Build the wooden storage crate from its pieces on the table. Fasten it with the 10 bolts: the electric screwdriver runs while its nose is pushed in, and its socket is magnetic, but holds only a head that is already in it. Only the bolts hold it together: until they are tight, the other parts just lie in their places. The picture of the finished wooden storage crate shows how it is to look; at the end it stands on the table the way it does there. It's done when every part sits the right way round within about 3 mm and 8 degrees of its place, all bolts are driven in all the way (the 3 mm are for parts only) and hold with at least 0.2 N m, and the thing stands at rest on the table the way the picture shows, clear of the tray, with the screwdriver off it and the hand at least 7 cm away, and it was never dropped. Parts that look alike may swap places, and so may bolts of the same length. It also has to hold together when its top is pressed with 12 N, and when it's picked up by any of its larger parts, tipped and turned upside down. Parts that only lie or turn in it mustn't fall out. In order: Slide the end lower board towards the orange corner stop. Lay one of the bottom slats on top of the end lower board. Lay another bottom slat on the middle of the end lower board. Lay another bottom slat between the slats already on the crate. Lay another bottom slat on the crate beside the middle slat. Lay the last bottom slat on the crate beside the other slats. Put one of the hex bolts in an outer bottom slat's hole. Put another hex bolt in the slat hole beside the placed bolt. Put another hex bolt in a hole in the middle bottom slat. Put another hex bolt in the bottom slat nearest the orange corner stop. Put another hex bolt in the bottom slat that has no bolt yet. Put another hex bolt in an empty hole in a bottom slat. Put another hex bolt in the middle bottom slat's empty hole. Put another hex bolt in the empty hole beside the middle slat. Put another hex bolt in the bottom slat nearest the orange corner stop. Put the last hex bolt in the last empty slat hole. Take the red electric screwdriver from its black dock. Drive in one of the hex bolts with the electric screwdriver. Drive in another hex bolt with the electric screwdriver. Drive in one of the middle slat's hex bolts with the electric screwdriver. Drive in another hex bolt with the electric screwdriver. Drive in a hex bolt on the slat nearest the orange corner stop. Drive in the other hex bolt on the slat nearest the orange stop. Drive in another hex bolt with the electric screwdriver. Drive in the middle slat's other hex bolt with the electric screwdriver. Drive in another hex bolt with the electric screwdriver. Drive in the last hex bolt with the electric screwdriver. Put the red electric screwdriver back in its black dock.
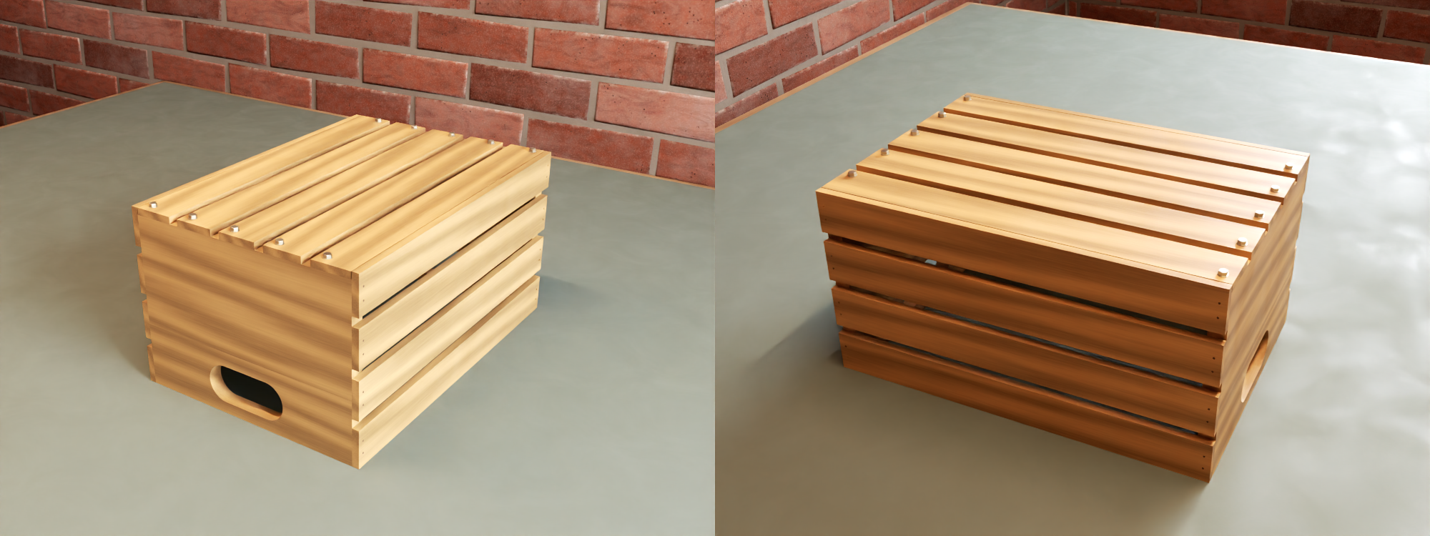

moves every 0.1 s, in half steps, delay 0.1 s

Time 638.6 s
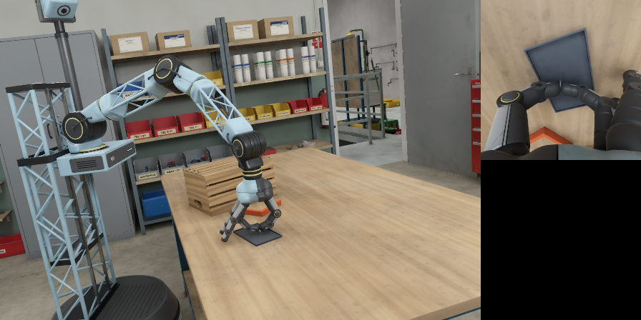C512 R499614543502600503401503489000t500487658i530615665m500510661r470614666e439481617

R450434529523532475500
R442428535527536473500
R437426538529536475500
R436426543532536477500
R434430544536534478500
